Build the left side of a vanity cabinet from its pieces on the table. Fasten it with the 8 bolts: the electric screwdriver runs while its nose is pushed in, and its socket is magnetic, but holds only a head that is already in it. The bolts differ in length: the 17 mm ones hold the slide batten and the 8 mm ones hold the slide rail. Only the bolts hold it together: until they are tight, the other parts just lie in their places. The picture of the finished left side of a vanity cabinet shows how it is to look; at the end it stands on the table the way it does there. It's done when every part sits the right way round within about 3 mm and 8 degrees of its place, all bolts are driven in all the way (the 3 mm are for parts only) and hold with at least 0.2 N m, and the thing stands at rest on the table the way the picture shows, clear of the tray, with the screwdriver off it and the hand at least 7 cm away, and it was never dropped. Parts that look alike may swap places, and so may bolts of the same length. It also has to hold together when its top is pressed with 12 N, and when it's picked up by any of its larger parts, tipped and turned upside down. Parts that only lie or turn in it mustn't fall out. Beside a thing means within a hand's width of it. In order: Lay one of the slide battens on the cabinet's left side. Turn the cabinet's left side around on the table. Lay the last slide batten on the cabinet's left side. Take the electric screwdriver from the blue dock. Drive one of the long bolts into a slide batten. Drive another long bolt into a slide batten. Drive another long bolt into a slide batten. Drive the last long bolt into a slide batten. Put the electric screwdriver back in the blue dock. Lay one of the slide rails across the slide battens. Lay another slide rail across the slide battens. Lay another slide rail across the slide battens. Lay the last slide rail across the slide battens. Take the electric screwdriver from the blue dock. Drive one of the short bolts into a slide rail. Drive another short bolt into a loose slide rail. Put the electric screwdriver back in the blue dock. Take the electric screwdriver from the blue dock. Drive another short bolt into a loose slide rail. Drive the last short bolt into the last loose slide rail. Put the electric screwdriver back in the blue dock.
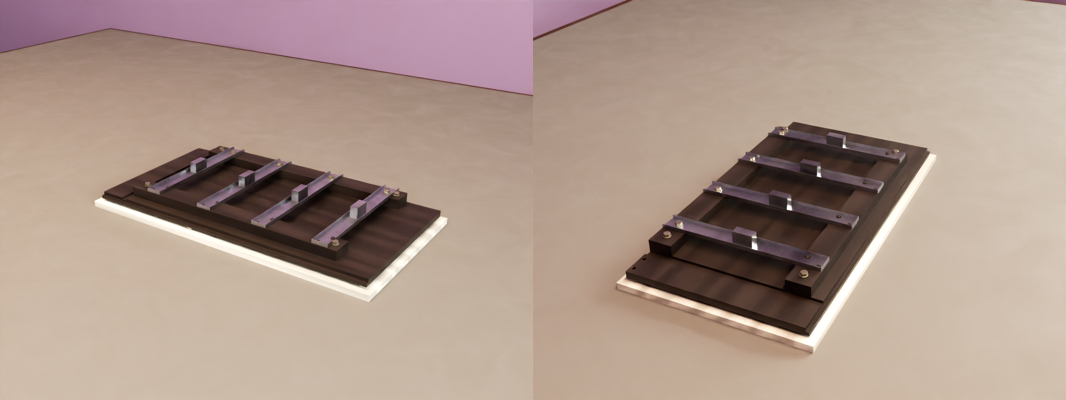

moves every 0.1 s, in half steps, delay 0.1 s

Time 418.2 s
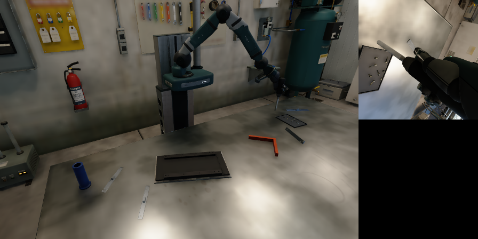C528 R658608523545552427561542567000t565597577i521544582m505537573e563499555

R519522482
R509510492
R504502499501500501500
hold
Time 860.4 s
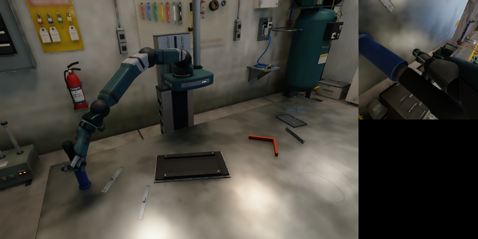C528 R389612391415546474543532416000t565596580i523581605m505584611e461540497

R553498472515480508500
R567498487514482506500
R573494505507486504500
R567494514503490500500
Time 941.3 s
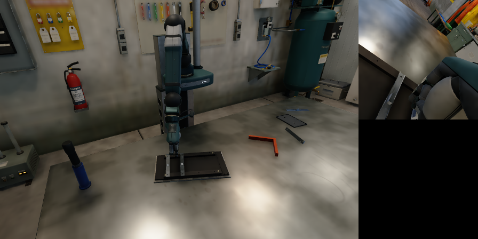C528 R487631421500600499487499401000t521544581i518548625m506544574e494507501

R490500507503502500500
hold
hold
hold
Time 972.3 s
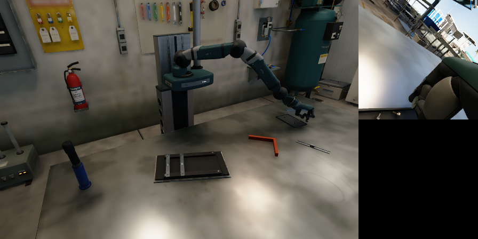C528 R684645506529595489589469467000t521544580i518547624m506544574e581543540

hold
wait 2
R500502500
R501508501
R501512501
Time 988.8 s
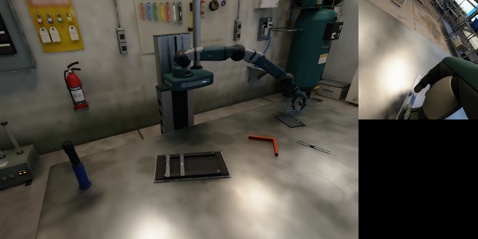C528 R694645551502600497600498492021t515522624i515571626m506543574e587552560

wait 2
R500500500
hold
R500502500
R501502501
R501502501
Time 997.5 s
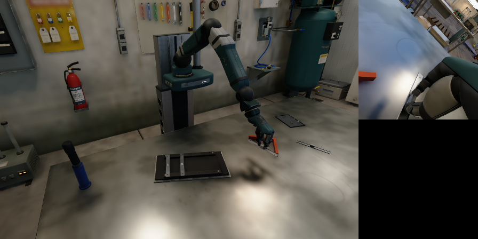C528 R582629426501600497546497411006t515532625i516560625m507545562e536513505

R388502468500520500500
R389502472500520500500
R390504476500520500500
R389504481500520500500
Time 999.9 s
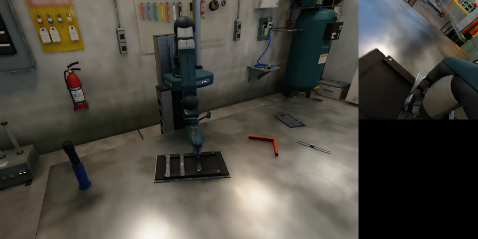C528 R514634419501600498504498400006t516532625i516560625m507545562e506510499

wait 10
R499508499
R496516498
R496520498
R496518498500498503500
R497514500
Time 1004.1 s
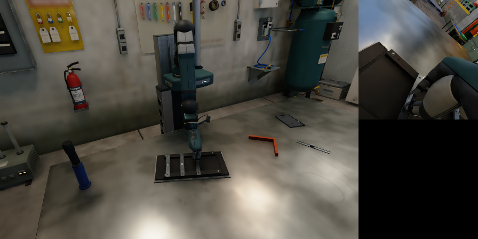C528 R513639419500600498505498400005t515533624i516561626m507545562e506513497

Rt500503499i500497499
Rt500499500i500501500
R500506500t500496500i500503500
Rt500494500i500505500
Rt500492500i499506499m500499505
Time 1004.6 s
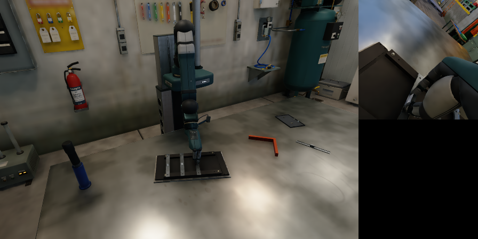C528 R513639419500600498505498400009t515531624i516565626m507545563e506513497

Ri499504500m500499504
Rt500493501m500500506
Rt500493501m500500505
Ri500499500m500500503
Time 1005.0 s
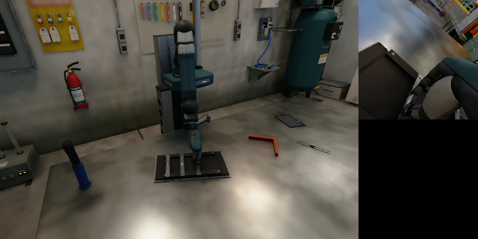C528 R513639419500600498505498400014t515528624i515568626m507544569e506513497

R500504503t500494501m500500502
Rt500494501m499500502
hold
Rm500500502
R499504501m500500502
Rt499497501m500500502
Rm500500502
R500504503t499498501
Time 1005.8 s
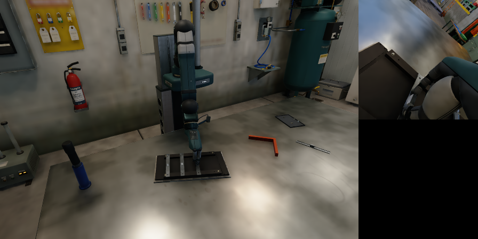C528 R513639419500600498505498400016t515525625i515568626m506543574e506513497

Rt499499501
hold
hold
hold
Rt499499500
hold
hold
hold
hold
Rt498499500
Rt498500499
hold
hold
hold
Rt499500500
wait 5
Rt499501501
hold
hold
hold
hold
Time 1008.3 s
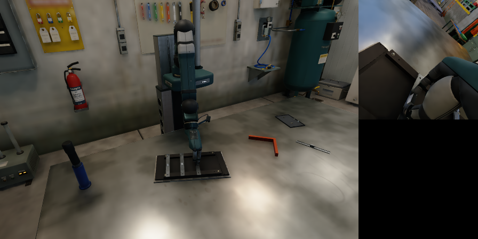C528 R513639419500600498505498400015t515526624i515568626m506543574e506513497

hold
Rt500500499
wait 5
R496504498i500498500
Rt500504501i500494500
hold
Rt499504500i500494500
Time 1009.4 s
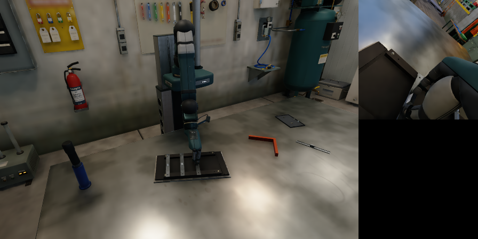C528 R513639419500600498504498400011t516527625i515563626m506543574e505513497

Rt500506500i501495500
Rt499507499i500498499
Ri500499499
Rt500507499
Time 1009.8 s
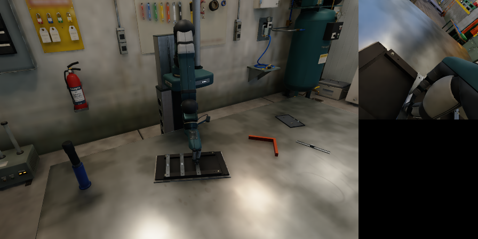C528 R513639419500600498504498400006t515533625i515563626m506544574e505513497

Rt500503499i501495499
Rt500506498i501491498m500500498
Rt501509497i502487496m500500497
Rt501510497i502487496m500500497
R501506501t501510497m500500497
R501508501m500500497
R503508503m500500497
R501510501m500500497
Rm500500497
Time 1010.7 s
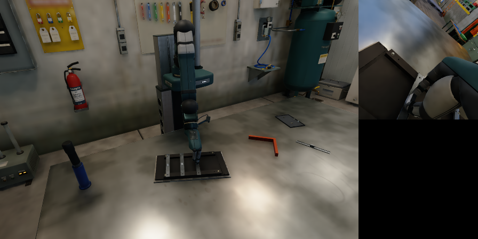C528 R513639419500600498505498400005t515533624i515561625m507544568e506513497

R501510499m500500497
Rm500500497
R503510500m500500497
R503508503i502489497
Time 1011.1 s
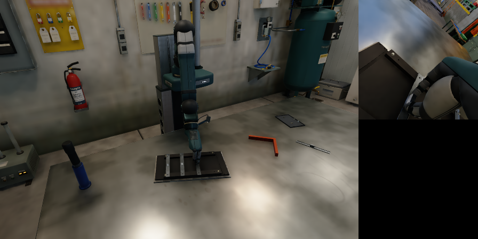C528 R513639419500600498505498400005t515532624i516560625m507544564e506514496

Rm500501498
R501508504
hold
R498508504t503510497
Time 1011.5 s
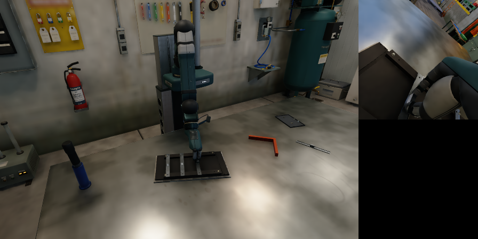C528 R513639419500600498505498400005t515533624i516561626m507545563e506513497

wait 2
R499508501
R500508500t502509498
Rt501504499i501495498
R501506501t499500500i500501500
Rt500498500i500503500
Rt500495500i499504500
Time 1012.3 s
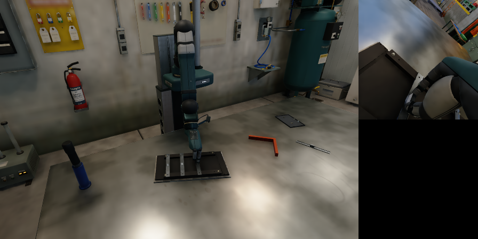C528 R513639419500600498505498400007t515532624i516562626m507545563e506513497

Rt500493500i499507500m500499503
Rt500492501m500500504
Rt500491501i499505500m500499508
Rt501491501i500503499
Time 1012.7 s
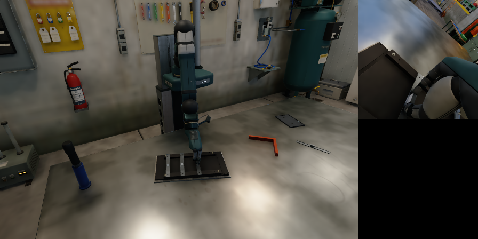C528 R513639419500600498505498400016t515526624i515569626m507544569e506514496

Rt501496501i500500499m499500506
R500502500i500499500m499500502
Rt500502500i500498500m500500503
Rt501506499i501494499m500499500
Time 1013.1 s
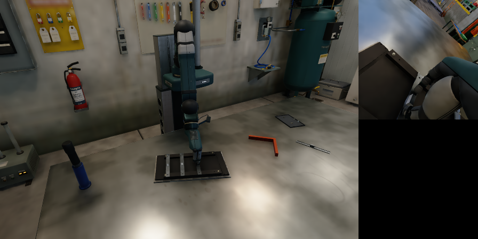C528 R513639419500600498505498400017t515525624i515568625m506544573e506514497

Rt501511498i502490498m500500497
Ri501491498m500500497
Rt500508499m500500497
Rt499494502i498507502m500500504
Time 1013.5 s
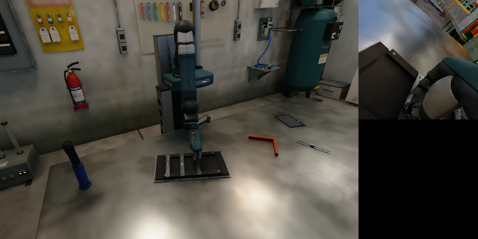C528 R513640419500600498505498400006t516532623i516561624m506544570e506514496

Rt499492501i499508502
Rt499491501i499508502
R500502500t499493501i500502501
Rt499495501i500499500
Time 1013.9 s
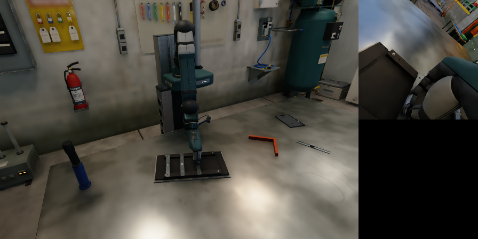C528 R513639419500600498505498400016t515525624i515569626m506544574e506514496

hold
hold
hold
Rt500498500
Rt500499500
hold
hold
Rt501500500
Rt501500500
Rt500501500
hold
hold
hold
Rt501501500
hold
Rt501502500
hold
hold
hold
hold
Rt500502500
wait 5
R500498500t500501499
R499486501
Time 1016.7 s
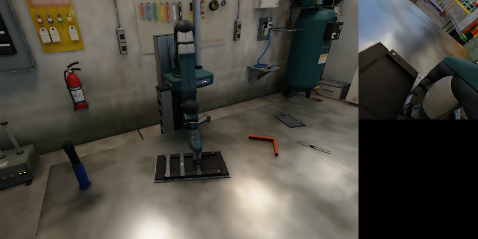C528 R513639419500600498505498400014t515527625i515567626m506544574e506513497

R496474501t500500499
R486466502500502500500t500499501
R476466501500504500500
R472470499500506500500
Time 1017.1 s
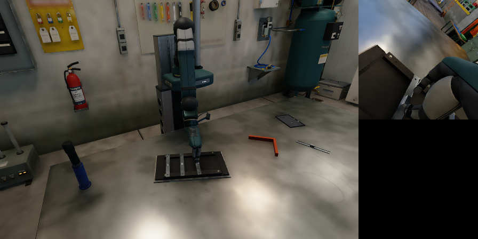C528 R511633419500600498503498400014t515527625i515567626m506544574e504509499

R477478499
R489488500500502500500
hold
hold
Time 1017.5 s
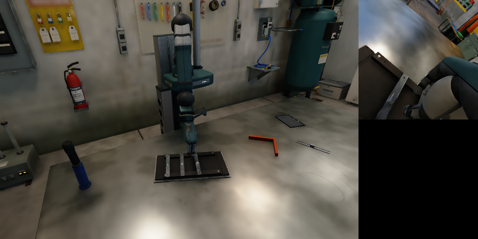C528 R508630419500600498501498400014t515527625i515567626m506544574e503507501

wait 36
R504500499t500496500i500504500
R523500492500496500500
R547502486500492500500
R570504481500488500500
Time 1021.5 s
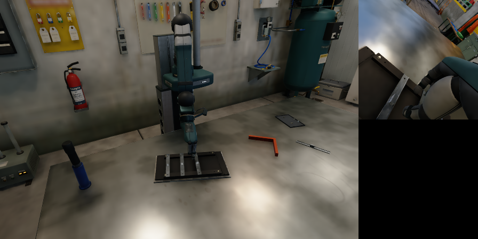C528 R511630418500600498503498400019t515524625i515571626m506544574e505508500

R587506479500486497500
R598504479500486497500
R602504484500486497500
R605504487500484497500
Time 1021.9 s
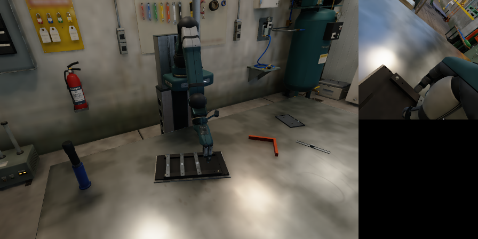C528 R529631414501600499513498401020t515523625i515571626m506544574e514512498

R608506490500484497500
R608504492500486497500
R609500497500486497500
R610496501500486497500
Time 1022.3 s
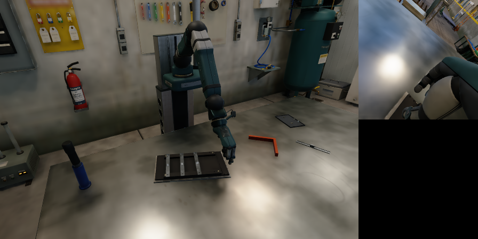C528 R553632411503600499525499403020t515523625i515571626m506544574e523517498

R612498508500486497500
R609500511500486497500
R607502515501486499500
R605502519501486499500
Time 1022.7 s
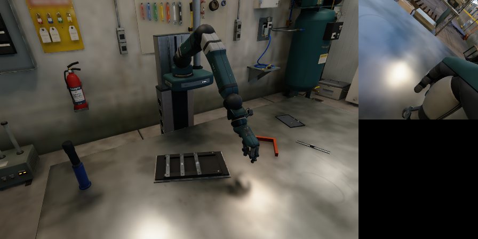C528 R573632413504600500533499406020t515523625i515571626m506544574e533521499

R605502522500486497500
R605502522500486497500
R604504523500486497500
R605504528500486497500
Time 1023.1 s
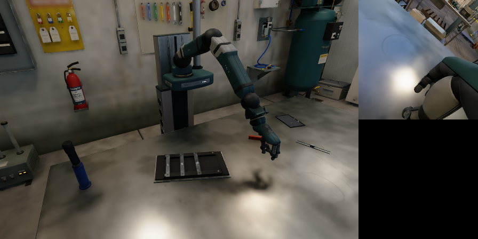C528 R594632417505600502543499410020t515523625i515571626m506544574e543527501

R605504533501486499500
R599504536501486499500
R593508539500488497500
R593508542500488497500
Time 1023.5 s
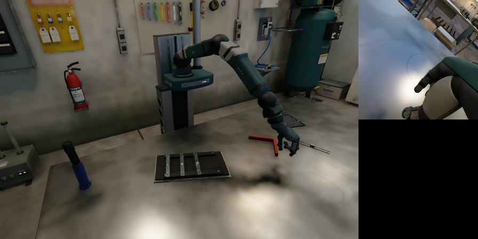C528 R615634423506600503552500414020t515523625i515571626m506544574e551533504

R599506545500486497500
R599506547501486499500
R596506553501488499500
R590504553501488499500
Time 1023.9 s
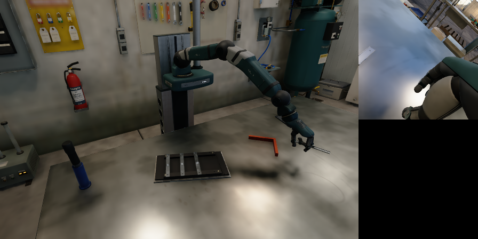C528 R635635432506600505560500420020t515523625i515571626m506544574e560542509

R585502550500488497500
R568502541500490497500
R547500530
R523500516501498499500
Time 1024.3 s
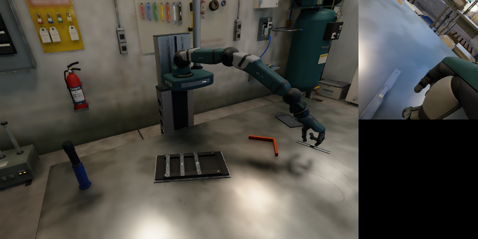C528 R652635442507600506566500425020t515523625i515571626m506544574e565550513

R508500506500498500500
hold
hold
hold
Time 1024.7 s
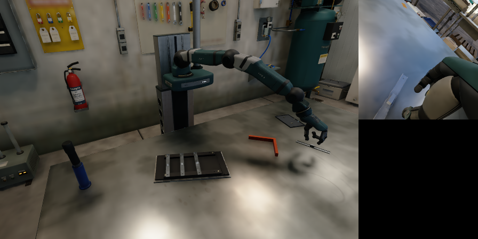C528 R653635443507600506566500425020t515523625i515571626m506544574e566551513

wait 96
R504504504
R514516515499498499500
R522528521497494497500
R523532522
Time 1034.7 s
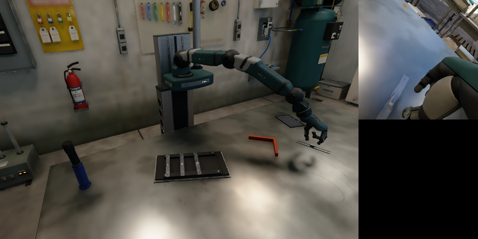C528 R655638445508600505567499426020t515523625i515571626m506544574e567553514

R519530518499496499500
R510526510
R503520506
R500510500
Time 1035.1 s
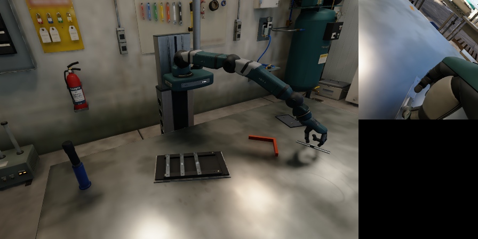C528 R658644448508600505569498428020t515523625i515571626m506544574e568558515

R500502500
hold
R500500500
hold
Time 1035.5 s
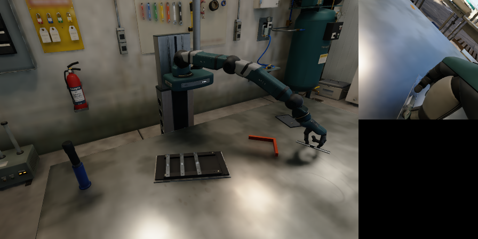C528 R658644448508600505569498428020t515523625i515571626m506544574e568559515

hold
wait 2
R500502500
R500504500
R500506500
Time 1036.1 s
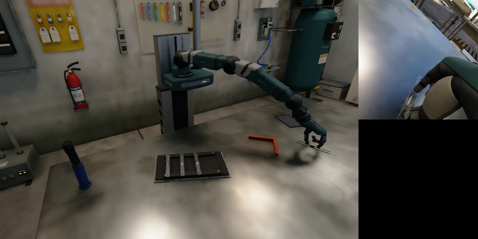C528 R658645448508600505569498428020t515523625i515571626m506544574e568560515

R500504500499498501500
hold
R500500500500500500500
hold
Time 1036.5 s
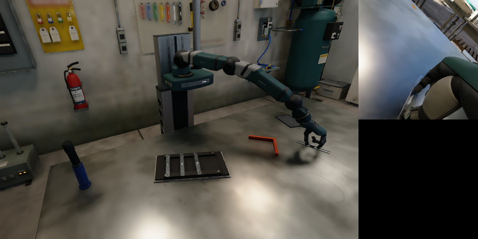C528 R658645448508600504570498428020t515523625i515571626m506544574e568560515

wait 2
R499502501
Rt500499499
hold
R500504500
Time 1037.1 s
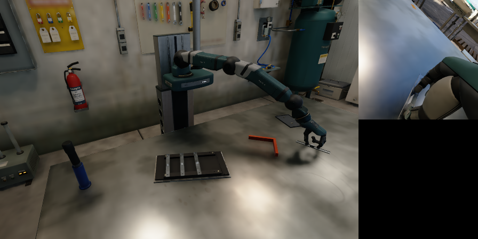C528 R658646448508600504570498428020t515523624i515571626m506544574e568560515

hold
hold
hold
Rt500501501i500496500
Rt500501500i500496499
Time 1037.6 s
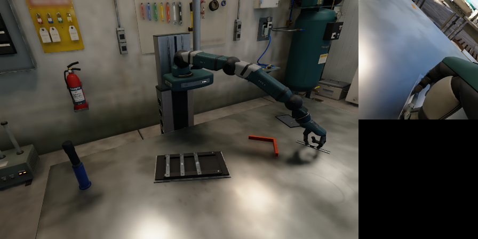C528 R658646448508600504570498428020t515523624i515571626m506544574e568560515

R499502499t501506499i501492498m500500498
R499502499t501511498i501489497m500500497
Ri501491498m500500497
R500500500m500500497
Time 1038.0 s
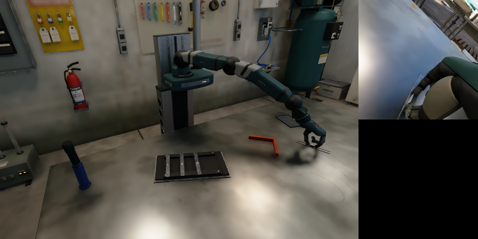C528 R658646448508600504569498428007t516531623i516561623m506544571e568560515

Rt500504499m500500497
Rt500502500i500498500m500500497
Rm500500497
Rt500505499i501495499m500500497
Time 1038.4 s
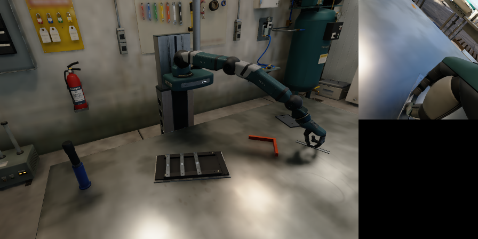C528 R658646448508600504569498428007t516531623i516561624m506544567e568560515

Rm500500497
Rt500507499i501493499m500500497
Rm500500497
Rt500507498m500501498
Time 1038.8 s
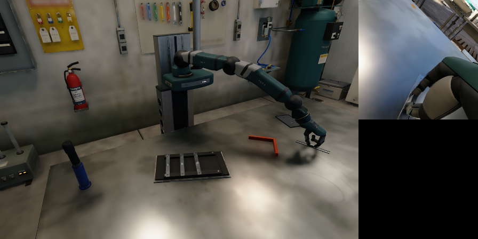C528 R658646448508600504569498428006t516531624i516560625m506544564e568560515

R500500500t501509498i501492498
Rm500501499
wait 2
R501500499
R501498499
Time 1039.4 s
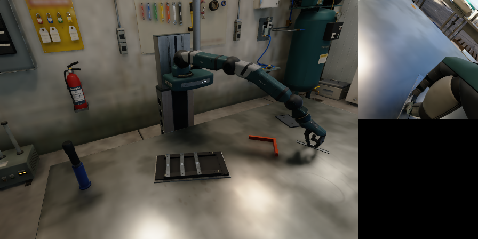C528 R658646448508600504569498428006t516531624i516560625m506545563e568560515

Ri501492497
R500496500
hold
hold
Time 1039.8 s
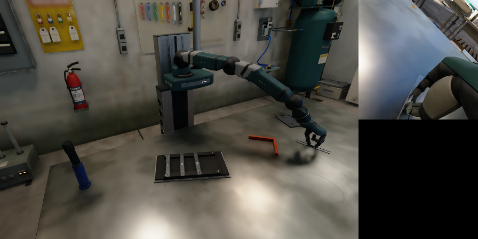C528 R658645447508600504569498428006t516532624i516560625m506545563e568560515

hold
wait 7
R499490501
R500468503
R497442500t500509498
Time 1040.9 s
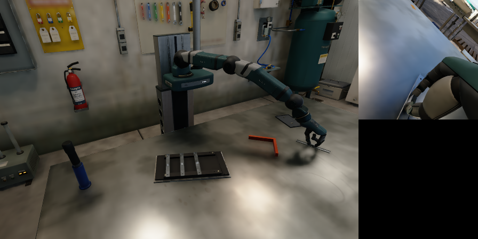C528 R658641448508600504570497428006t516532624i516560625m506545563e568557515

R488422492500502500500
R468424478500506500500
R439450461500510500500
R414480449501512501500
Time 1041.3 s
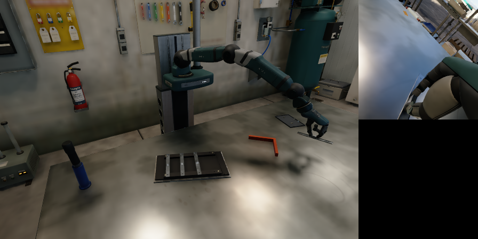C528 R649628442509600503566497425006t515532624i516560625m506545563e565541514

R404494450501514501500
R405498451500514500500t501509497
R406500449500514500500
R404502447501516501500
